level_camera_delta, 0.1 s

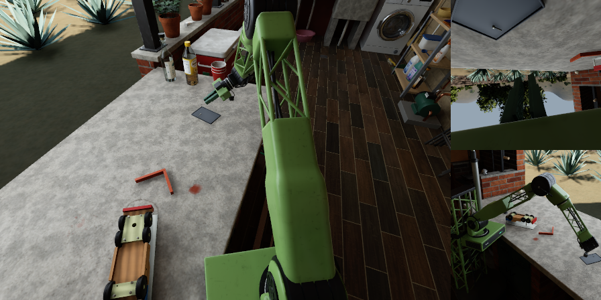R -111 615 891, -81 52 -27, 40 15 -90, 11. Base. Head -8 48. Camera 740, 0 74 67, 100 0 0

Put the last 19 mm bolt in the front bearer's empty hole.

R491517529497475498500 B500500500 E501500
